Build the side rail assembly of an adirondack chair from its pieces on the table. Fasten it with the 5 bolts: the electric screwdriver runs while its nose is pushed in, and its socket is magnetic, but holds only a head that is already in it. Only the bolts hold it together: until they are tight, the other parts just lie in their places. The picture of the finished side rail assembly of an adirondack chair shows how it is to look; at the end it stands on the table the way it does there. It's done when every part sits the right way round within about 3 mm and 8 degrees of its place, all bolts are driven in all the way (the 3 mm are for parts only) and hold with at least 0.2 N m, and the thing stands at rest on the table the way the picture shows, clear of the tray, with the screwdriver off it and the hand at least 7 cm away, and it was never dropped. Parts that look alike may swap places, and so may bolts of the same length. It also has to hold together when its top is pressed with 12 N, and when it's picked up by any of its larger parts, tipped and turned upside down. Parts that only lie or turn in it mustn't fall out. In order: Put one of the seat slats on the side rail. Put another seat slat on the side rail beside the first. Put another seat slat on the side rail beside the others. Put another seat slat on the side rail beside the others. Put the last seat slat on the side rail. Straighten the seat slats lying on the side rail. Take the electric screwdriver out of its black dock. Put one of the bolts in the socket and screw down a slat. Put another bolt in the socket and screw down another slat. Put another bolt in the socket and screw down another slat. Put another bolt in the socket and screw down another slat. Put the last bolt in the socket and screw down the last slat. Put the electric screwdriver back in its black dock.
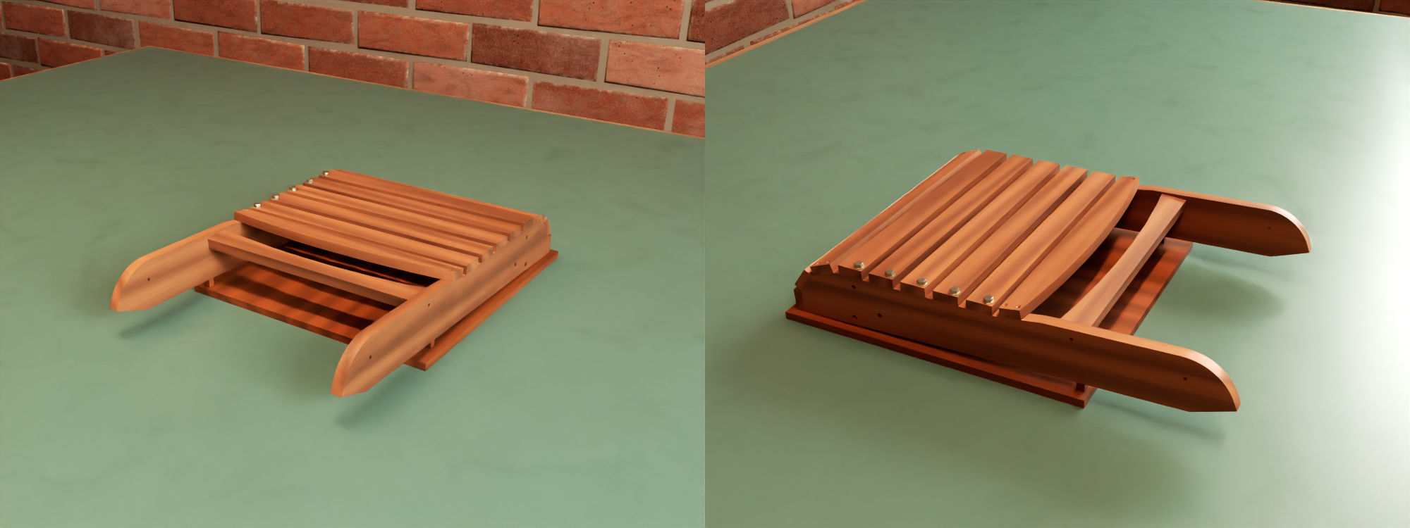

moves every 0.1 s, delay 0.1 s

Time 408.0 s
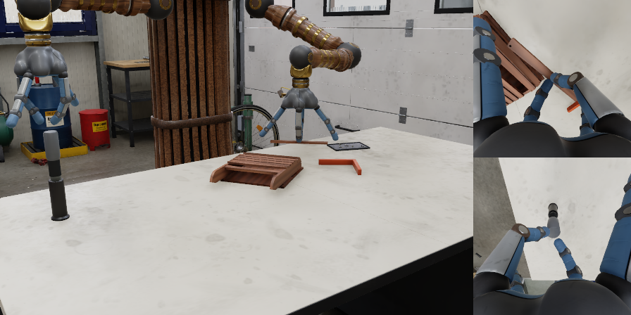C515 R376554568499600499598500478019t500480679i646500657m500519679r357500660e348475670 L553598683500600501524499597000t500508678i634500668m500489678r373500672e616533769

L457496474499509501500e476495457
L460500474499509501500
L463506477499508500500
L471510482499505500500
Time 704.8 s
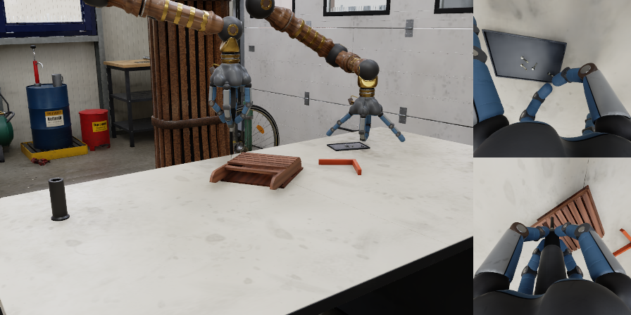C515 R494574654499600501598501478022t500479678i521499678m500521678r479500679e396472642 L630616738500600500543500590007t500514663i646500658m500487663r354500658e621537842

R498501499t495530481r545499465 L499517500
R498501500t495530481 L499512500
R498500500t495530480 L499507501e501501497
R499501501t495530480r545499464 L499506501t500502502
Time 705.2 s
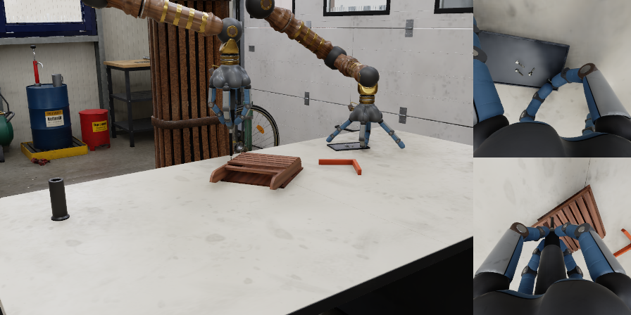C515 R494575654499600501598501478022t500479678i521499678m500521678r479500679e395472642 L630622738500600500543500590005t500512661i646500658m500487662r354500658e619540841

R500501500t495530480 Lt500503504
R501500499t495530480r545499465 Lm500497502
R501501499t495530480r545499464 Lt500504505
R501501501t495529481m498458468 Lt500504506
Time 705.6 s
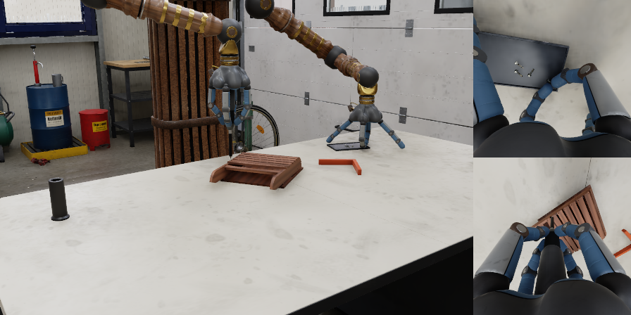C515 R494575654499600501598501478022t500479678i521499678m500521678r479500679e396473642 L630622738500600500543500590004t500511660i646500658m500488661r354500658e619540841

Rt495529481 L499505501t500505507m499497503
R500500502t495529481r545499466 Lm499496503
R499500502t495530481 L499505500t500500504m500502502
R498500501t495530480r544499466 Lt500498503m500504501
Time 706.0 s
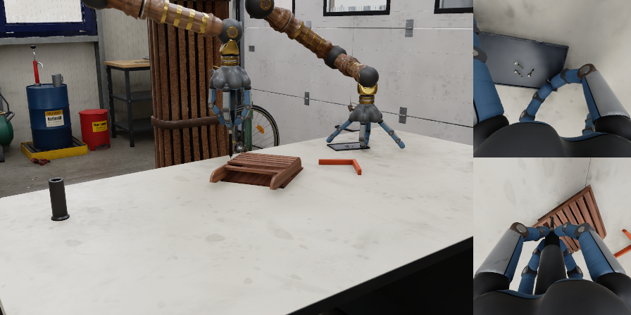C515 R494575654499600501598502478022t500479678i521499678m500521678r479500679e396473642 L630622738501600500543500590004t500511660i646500658m500487662r354500658e619540841

Rt495530480
R499500500t495530480r545499465 Lt500497502m500504501
R500501500t495530480i461500470r545499464e503498499 Lt500497498i498500502m500507495r502500502
Rt495530480 Lt500490491i494500505m500518484r507500506e499501498
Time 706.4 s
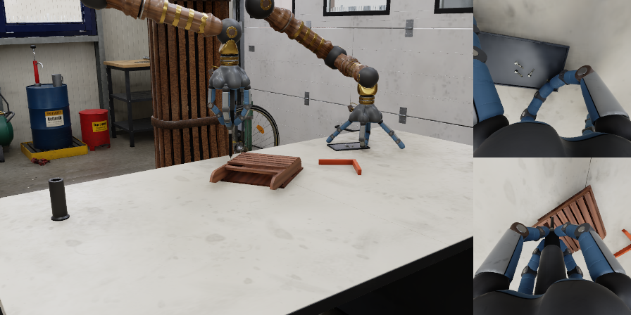C515 R494575654499600501598501478022t500479678i521499678m500521678r479500679e395473642 L630622738500600500543500590000t500508662i646500658m500492662r354500658e619540841

R500503501t495530481r545499465 Lt500483483i492500506m500527472r508500506
R499503502t495530481 Lt500484485i492500506m499525475r508500506
R499502502t495530480r544499467 Lt500486488i492500506m499522479r508500506
Rt495530480r545499465 Lt500489491i492500506m499519484r508500505
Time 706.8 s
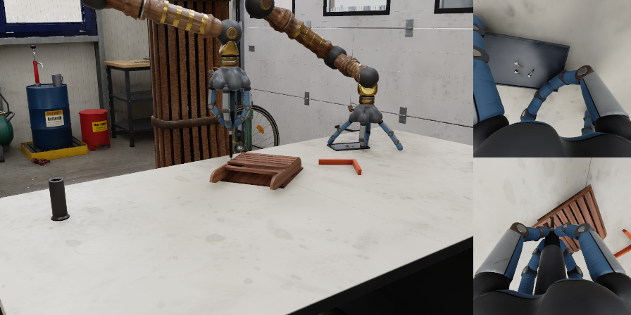C515 R494576654499600501598501478022t500479678i521499678m500521678r479500679e396473642 L630623738500600500543500590000t500507660i639500663m501493660r362500664e619540841

Rt495530480 L499501501t500491493m499515488r508500505
Rt495530480 L499497501t500493494i492499505m499512491r508500505
Rt495530480 L499492501t500495496i492499505m499508494r506500504
Rt495530480 L500488501t500498498i494499504m499504497r503500502
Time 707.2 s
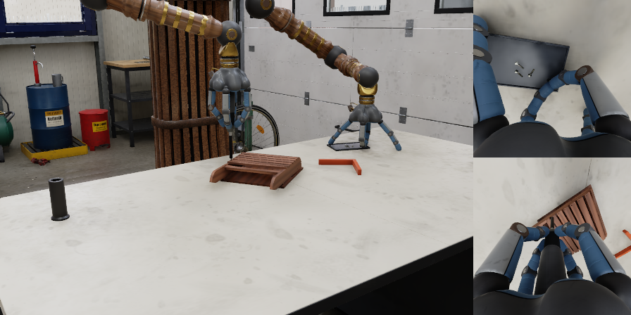C515 R494577654499600501598501478022t500479678i521499678m500521678r479500679e395474642 L630622738500600500543500590000t500507661i636501665m501493661r367500667e619539841

Rt495530480 L500487500t500499499i499499501m499501499r497500499
R499499501t495530480 L498487500i504500498r494500497
Rt495530480 L498489500i506500497r494500496
Rt495530480 L499494501i505500497m500502499
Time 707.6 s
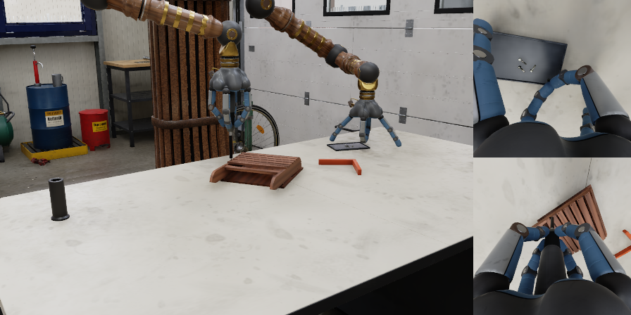C515 R494577654499600501598501478022t500479678i521499678m500521678r479500679e396474642 L630617738500600500543500590000t500508661i633500668m500493661r366500668e620538842

Rt495530480 Lr496500497
Rt495530480 Li504500497r498500498
Rt495530480 Lr499500499
Rt495530480 Lt500498499
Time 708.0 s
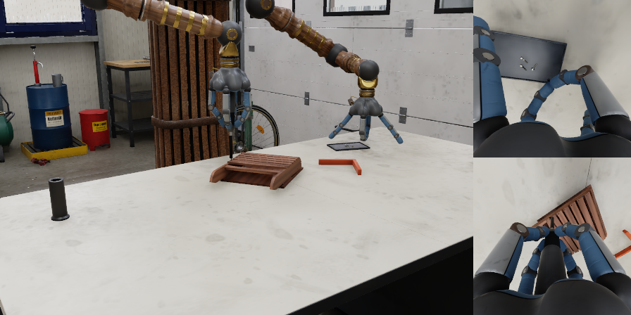C515 R494577654499600501598501478022t500479678i521499678m500521678r479500679e396474642 L630616738500600500543500590000t500508661i636500666m500493661r362500664e621537842

Rt495530480
Rt495530480
Rt495530480
Rt495530480
Rt495530480
Rt495530480
Rt495530480
Rt495530480
Rt495530480 Lt500498498
Rt495530480
Rt495530480
Rt495530480
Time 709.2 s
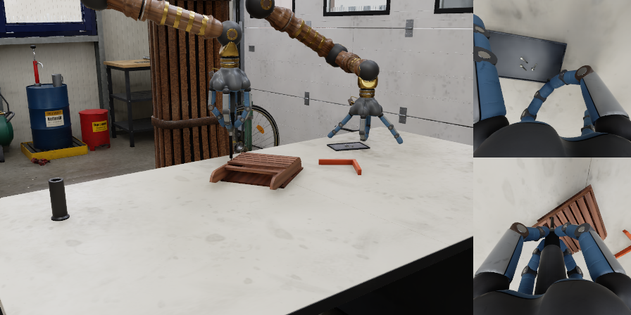C515 R494577654499600501598501478022t500479678i521499678m500521678r479500679e396474642 L630616738500600500543500590000t500507661i640500663m500493661r362500664e621537842

Rt495530480
Rt495530480
Rt495530480
Rt495530480i462500471
Rt495530480
Rt495530480
Rt495530480r545498465
Rt495530480
Rt495530480 Lm500502499
Rt495530480
Rt495530480
Rt495530480
Rt495530480
Rt495530480
Rt495530480
Rt495530480
Rt495530480
Rt495530480
Rt495530480 Lt500497498
Rt495530480
Rt495530480
Rt495530480
Rt495530480
Rt495530480
Rt495530480
Rt495530480
Rt495530480
Rt495530480
Rt495530480 Lm501502499
Rt495530480
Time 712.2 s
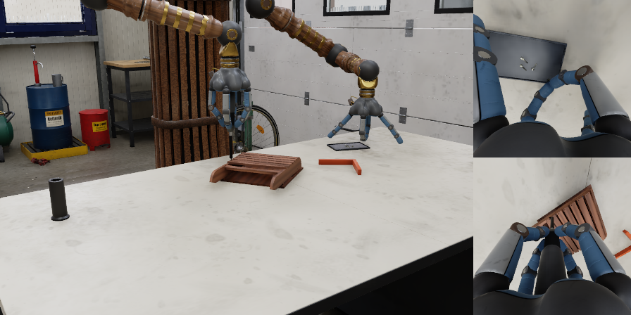C515 R494577654499600501598501478022t500479678i521499678m500521678r479500679e396474642 L630616738500600500543500590000t500507662i640500663m500493661r362500664e621537842

Rt495530480 Lt500497497
Rt495530480
Rt495530480
Rt495530480
Rt495530480
Rt495530480
Rt495530480
Rt495530480
Rt495530480
Rt495530480
Rt495530480
Rt495530480 Lm500502500
Rt495530480
Rt495530480
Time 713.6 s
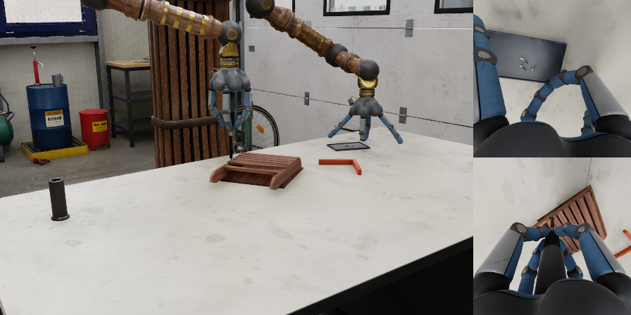C515 R494577654499600501598501478022t500479678i521499678m500521678r479500679e396474642 L630616738500600500543500590000t500507662i640500663m501493662r362500664e621537842

Rt495530480
Rt495530480
Rt495530480
Rt495530480
Rt495530480
Rt495530480
Rt495530480
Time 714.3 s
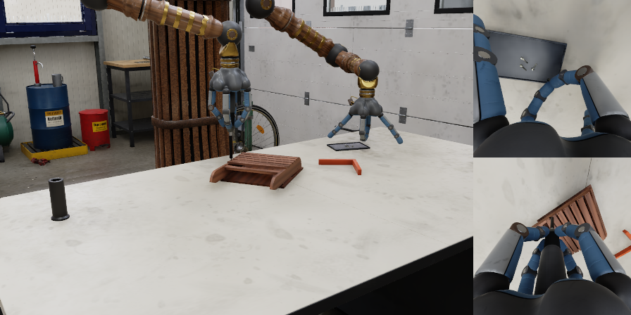C515 R494577654499600501598501478022t500479678i521499678m500521678r479500679e396474642 L630616738500600500543500590000t500508662i640500663m501493662r362500664e621537842

Rt495530480
Rt495530480
Rt495530480
Rt495530480
Rt495530480
Rt495530480
Rt495530480
Rt495530480
Rt495530480
Rt495530480
Rt495530480
Rt495530480
Rt495530480
R498500500t495530480 L499494501499499501500
R498502500t495530480 L499486501498497502500
R498503500t495530480 L495477498497495505500
R499505500t495530480 L488469492496492507500
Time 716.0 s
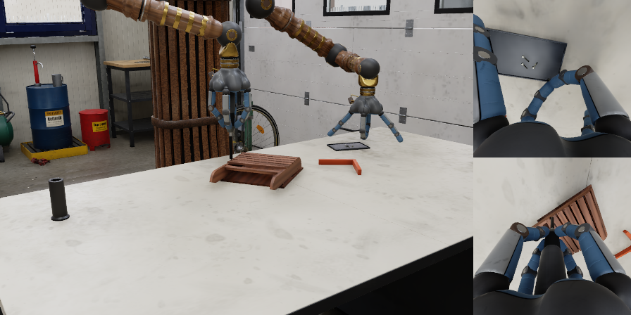C515 R494577654499600501598501478022t500479678i521499678m500521678r479500679e395474642 L630613738498600499541502591000t500508662i640500663m501493662r362500664e620537843

R499507500t495530480 L480470486495489510500
R499507500t495530480r544498466 L474476482495488512500e497510493
R499507500t495529480e505503499 L470481478494488513500t500496496
R499508501t495529480 L467485475494487514500m500502499
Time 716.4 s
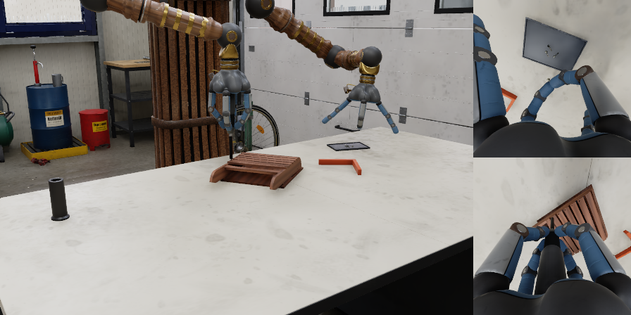C515 R494578654499600501598501478022t500479678i521499678m500521678r479500679e396475642 L622601732485598491525513596000t500508662i640500663m501493662r362500664e619539842

R499509501t500531479i458501468m500457467r544500465 L467488474495486515500t500495495i501500499m500503498r501500501
R498509500 L467491475496486516500t500494495m500504497r502500501e486521487
R498510500 L467493476496486517500i500500499m500505497r502500502
R499511500 L465493476496486518500t500493494i501500499r502500501
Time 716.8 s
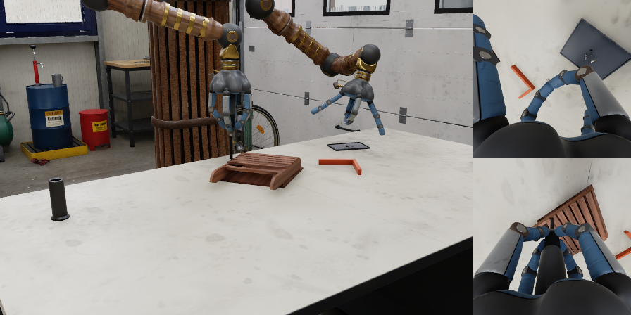C515 R494579654499600501598501478022t500479678i521499678m500521678r479500679e396474642 L606595721467592479500522597000t500507662i639500664m501493662r363500665e614549837

R499511500r544500466 L465493475497487519500t500494495r502500501
R498512500t500529480i460501470m500459469r542500468 L466493476498488519500t500496497m500501500r501500500e482522488
R498514500t500515492i479500488m500478488r523500487 L466494476498488518500i504500496r498500499
R498515500t500501500i499500500m500499500r501500500 L466494476499489518500i505500496r497500498
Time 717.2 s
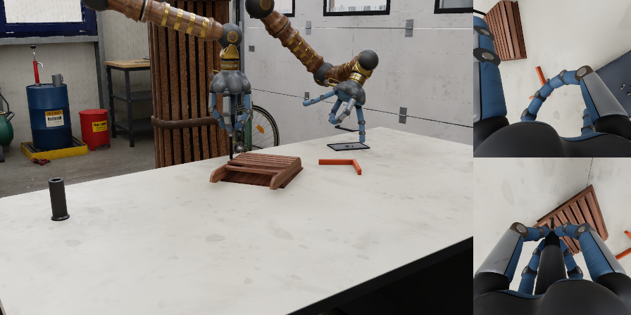C515 R494579654499600501598502479022t500479678i521499678m500521678r479500679e397475642 L590592711448579468474521594000t500507662i636500666m501493662r366500666e605559833

R498516500t500501500 L466493476500491518500
R498517500 L465493474500491517500m500502499r499500499e481518485
L466494474500492515500t500496496m500503499
R498517501 L467495475500494514500t500495495i501500499m500504498r500500501
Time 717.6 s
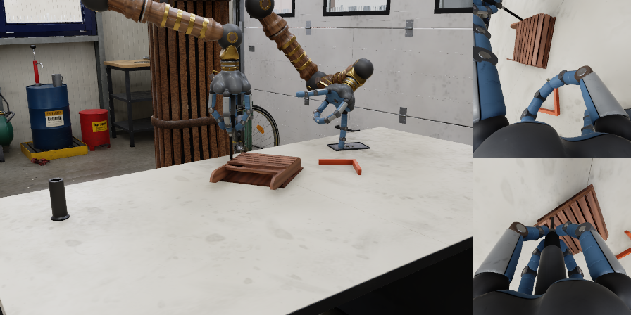C515 R494579653499600501598501479026t500477679i524499679m501522679r478500679e397475642 L574589700434563459455510589000t500507662i639500663m501493662r363500664e596568827

R498518501i496500499 L471495480500495511500t500494495m500505497r501500501
R498519501t500504498i495501498m500497499r503500499 L477495487500496508500t500494494r502500502
Rm499496499r504500499 L486496493t500493494i501500499m500506496r501500501
Rt500503499i497501499m499498499r503500499 L494498497m500507495r501500501
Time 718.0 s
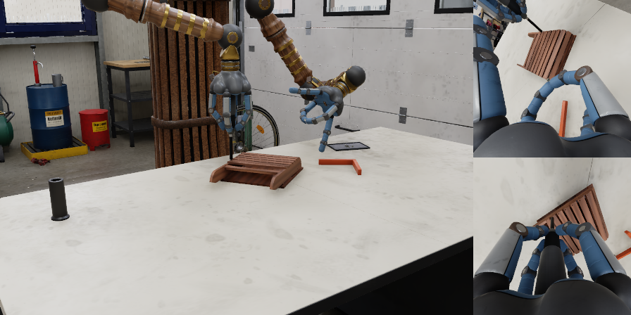C515 R494579653499600501598501479026t500477679i524499679m501522679r478500680e397475642 L561586691428552454447501585000t500507662i638500665m501493662r363500665e588574821

Rt500514493i481501490m499481490r520500489 Lt500492493m500508495r499500499
Rt500525485i466501478m500466477r535500476 L500500500500500501500i502500498m500508494r498500498
Rt500532478i456501466m500456466r545500464 Lt500491492i502500498m500509493r499500499
Ri457501467r544500465 Li502500498m500510493r502500502
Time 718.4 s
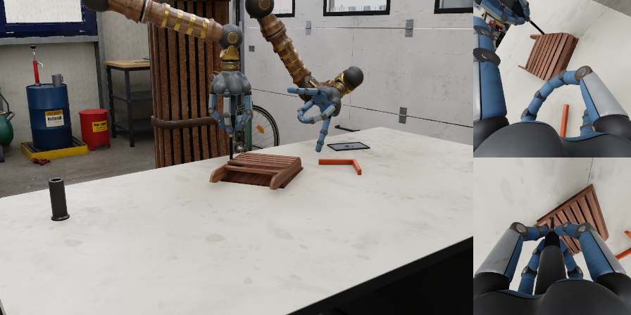C515 R494580653499600501598501479024t500478679i523499679m500521679r479500679e397475642 L560586691427551454446500584000t500507662i636500666m501493662r363500665e587575821

Lt500491491m500510492r505500503
Lt500490491i504500497m500511492r503500502
hold
Lt500493493m500507495r503500501
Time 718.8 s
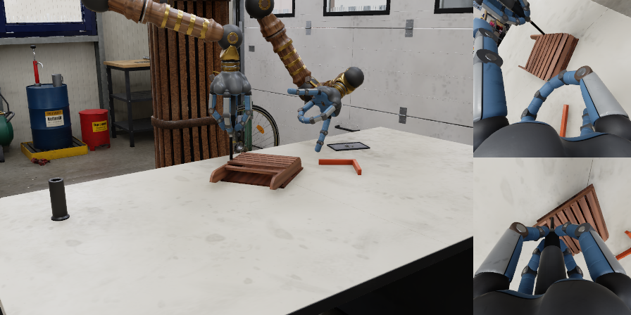C515 R494580653499600501598501479023t500478678i522499678m500520678r480500679e397475642 L560586691427550454446500584000t500507662i633500668m501493662r367500667e587575821

Lt500495496i504500496m500503499r501500501
Lt500497496i505500496m500502499r498500499
Li506500495r496500497
Lt500496496r497500497
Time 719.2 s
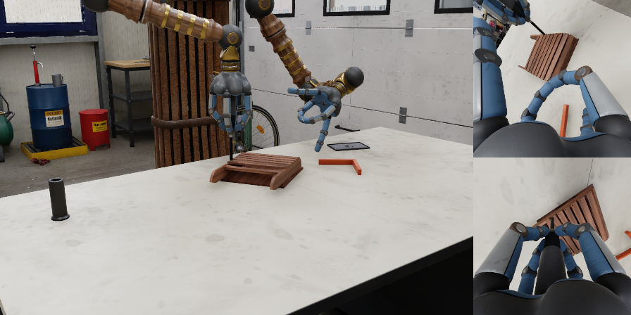C515 R494580653499600501598501479023t500478678i522499678m500520678r480500679e397476642 L560586691427550454447500584000t500507662i634500667m501493662r366500667e587575821

Lt500495496m500503499r498500498
Lt500494495m500503498
Lm500504497
Lt500493494i504500497m500505496r501500501
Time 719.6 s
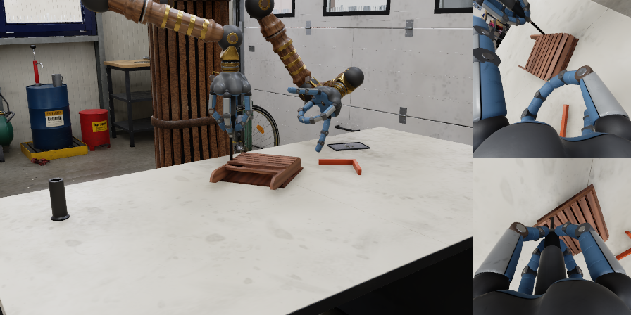C515 R494580653499600501598501479023t500478678i522499678m500520678r480500679e397476642 L560586691427550454447500584000t500507662i636500666m501493662r364500665e587575821

Lm500506496
Lt500493493i503500498m500507495r502500502
Lt500492493m500508495r502500502
Li499500500m500508494r502500502
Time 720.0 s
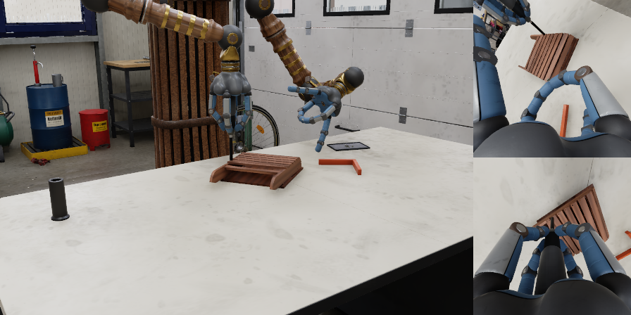C515 R494580653499600501598501479023t500478678i522499678m500520678r480500679e397476642 L560586691427550454447500584000t500507662i639500664m501493662r365500666e587575821

Lt500491492m500509494r503500502
Li497500502m500510493r501500500
Lt500490491i493500505m500511492
Lr502500501
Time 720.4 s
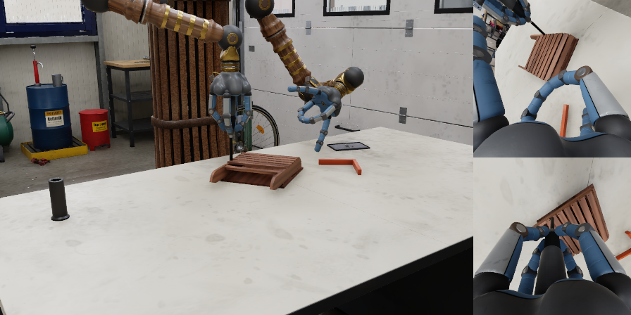C515 R494580653499600501598501479023t500478678i522499678m500520678r480500679e397476642 L560586691427550454447500584000t500507662i638500664m501493662r368500668e587575821

Lt500489490i494500504m500512491
Lm500513490r503500502
Rm499458467 Lt500490490i498500501m500512491
Lt500492493m500508495
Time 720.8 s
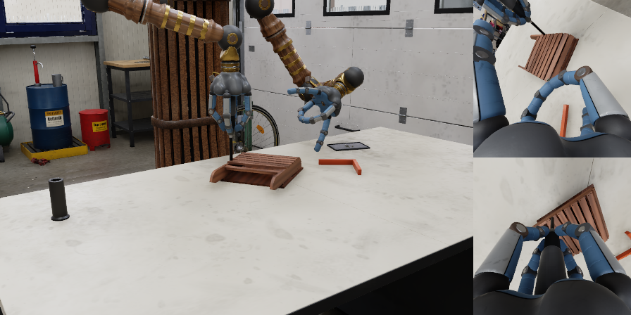C515 R494580653499600501598501479023t500478678i522499678m501520678r480500679e397476642 L560586691427550454447500584000t500507662i630500669m501493662r369500669e587575821

Lt500495495i502500499m500504498r499500499
Lt500497496i505500497m500502499r496500498
Li506500496r494500496
Lt500496496i505500496r495500496
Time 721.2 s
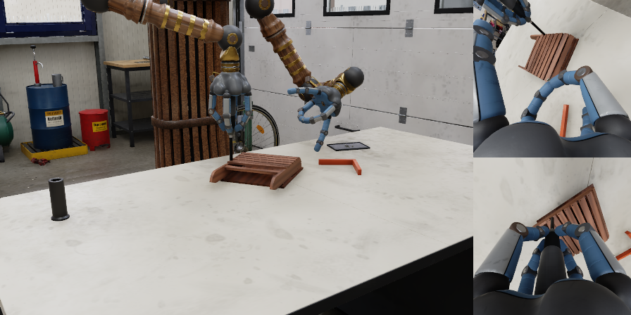C515 R494580653499600501598501479023t500478678i522499678m501521678r480500679e397476642 L560586691427550454447500584000t500507662i631500669m501493662r370500669e587575821

Lt500495496
Lm500503498r498500499
Lt500494495i500500501m500504498
Li499500501m500505497r501500501
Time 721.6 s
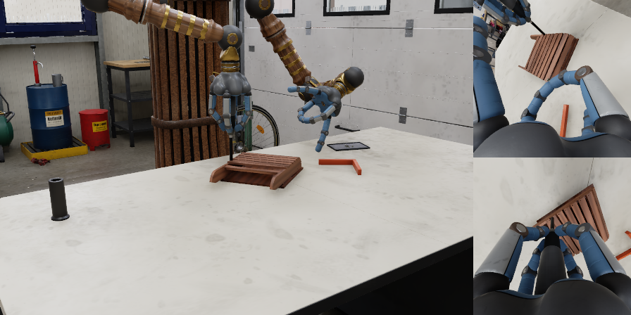C515 R494580653499600501598501479023t500478678i522499678m501521678r480500679e397476642 L560586691427550454447500584000t500507662i636500665m501493662r364500665e587575821

Lt500493494
Li500499500m500506496r502500501
Lt500492493i498500501m500507495r502500501
Lm500508494r502500501
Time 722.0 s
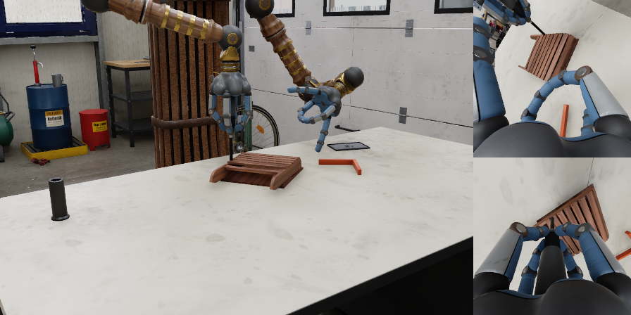C515 R494580653499600501598501479023t500478678i522499678m500521678r480500679e397476642 L560586691427550454447500584000t500507662i636500666m501493662r365500666e587575821

R498513501 Lt500491492m500509494r502500501
R498509501 Li498500501m500510493r502500501
R498505501 Lt500491491i498500501r502500501
R499500501 Lt500490491i498500501m499511492r502500501
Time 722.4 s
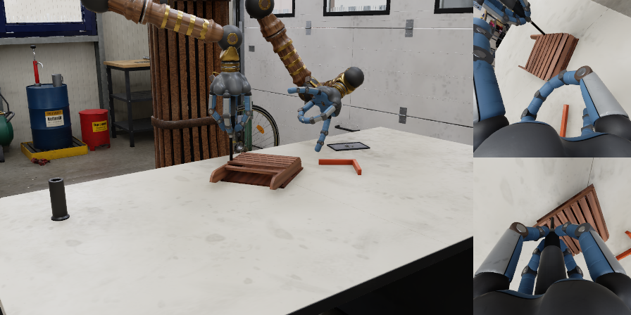C515 R494580653499600501598501479023t500478678i522499678m500521678r480500679e397476642 L560586691427550454447500584000t500507662i633500667m501493662r368500667e587575821

R499498501 Lt500490490i498500501m499512491r501500501
L499499501t500489490i498500501r501500501
R497500500501500498500 Lt500491491m500509493
R493500497503500494500 Lt500493494i501500500m500505497
